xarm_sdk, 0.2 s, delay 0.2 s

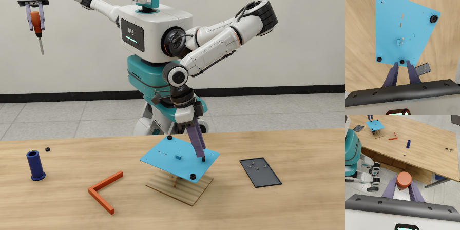R 433 -377 1134, 17 62 -77, 97 -26 0, 37. L 185 527 915, -23 22 -95, -68 -74 0, 30. Base. Camera 700 1163 1503, -47 -73 -50, -84 54 0
right.set_servo_cartesian([433.2, -377.2, 1134.2, 179.9, -39.9, 75.0])
right.set_gripper_position(246)
left.set_servo_cartesian([185.3, 527.2, 914.5, -179.8, 18.6, -42.4])
left.set_gripper_position(197)
base.move(0.0, 0.0, 0.0)

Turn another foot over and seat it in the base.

right.set_servo_cartesian([432.5, -377.2, 1135.3, 179.8, -39.9, 75.1])
right.set_gripper_position(184)
left.set_servo_cartesian([185.5, 527.7, 916.2, -180.1, 21.0, -42.3])
